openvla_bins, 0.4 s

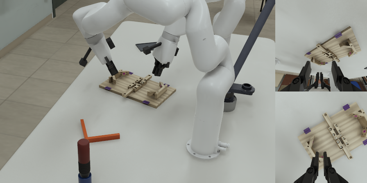R 89 -95 1670, -32 87 38, -44 -49 75, 11. L -112 -104 1608, 39 73 56, -28 -48 83, 52. Camera 896, 4 -86 -51

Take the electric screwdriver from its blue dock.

144 145 119 118 157 158 32 125 140 53 123 116 136 150
